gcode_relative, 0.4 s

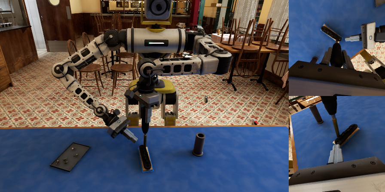R 362 -109 39, 44 76 -47, 86 -50 0, 0. L 403 -64 187, 0 0 -100, -86 -50 0, 31. Base. Camera 1024 -98 588, -90 4 -44, 4 100 2

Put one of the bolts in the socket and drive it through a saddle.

T1 G91 G1 X10.1 Y18.8 Z3.8 A0.0 B0.0 C0.0 S3.6
T2 G91 G1 X-0.1 Y-0.1 Z-3.4 A0.0 B0.0 C0.0 S0.0
